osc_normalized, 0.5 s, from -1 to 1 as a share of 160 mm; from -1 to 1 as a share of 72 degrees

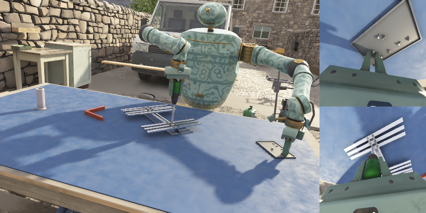R 562 -49 183, 0 0 -100, 62 -78 0, 34. L 567 458 15, 0 0 -100, -95 33 0, 13. Base. Camera 1591 231 457, -90 -31 -31, -35 93 9

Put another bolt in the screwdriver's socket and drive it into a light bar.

[0.001, 0.001, -0.038, 0.000, 0.000, 0.000, 0.55, 0.003, 0.001, 0.002, 0.000, 0.000, 0.000, 0.85, 0.000, 0.000, 0.000]
